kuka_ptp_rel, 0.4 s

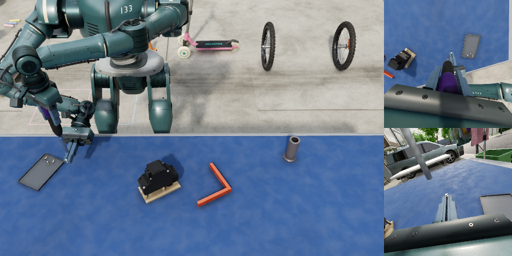R joints 61 33 -117 111 -26 -96 -57, 475 -149 98, 97 -14 -22, -16 -98 -8, 2. L joints 103 -18 -91 43 -78 96 28, 492 -138 314, 0 1 -100, -54 -84 -1, 35. Torso joints 409. Base. Camera 1233 290 1035, -69 -1 -72, 0 100 -1

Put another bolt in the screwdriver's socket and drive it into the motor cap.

R: PTP_REL {A1 1.80, A2 -1.96, A3 -2.91, A4 -1.09, A5 -2.40, A6 -0.14, A7 -2.29}
R: GRIP(0.0)
L: PTP_REL {A1 0.07, A2 -0.04, A3 0.04, A4 -0.08, A5 0.03, A6 0.07, A7 -0.03}
L: GRIP(0.0)
